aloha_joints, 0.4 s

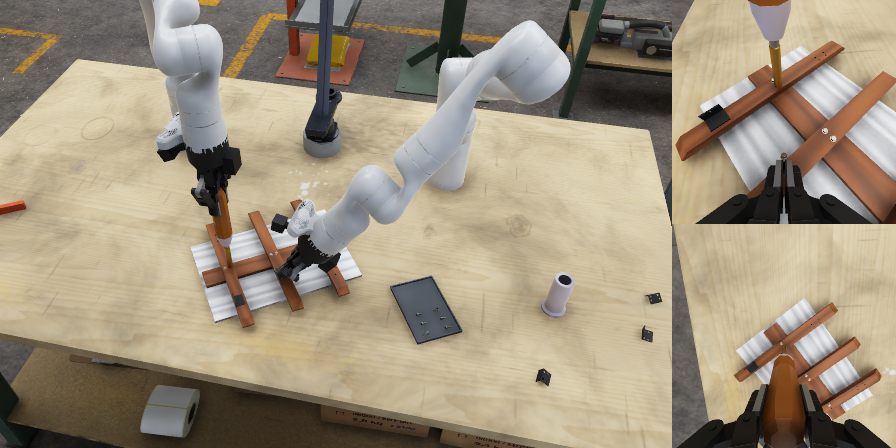R joints 28 26 -3 89 1 63 -123, 471 -90 220, 1 2 -100, -100 5 -1, 30. L joints -14 56 -45 107 2 20 80, 475 36 54, -3 -58 -81, -100 9 -3, 2. Camera 1254 307 1014, -69 -15 -71, -21 98 0
[-0.237, 0.970, -0.787, 1.868, 0.035, 0.342, 1.400, 0.02, 0.486, 0.460, -0.051, 1.555, 0.015, 1.107, -2.154, 0.36]

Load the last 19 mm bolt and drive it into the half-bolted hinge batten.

[-0.234, 0.974, -0.781, 1.869, 0.037, 0.338, 1.400, 0.00, 0.487, 0.466, -0.050, 1.562, 0.017, 1.100, -2.156, 0.00]
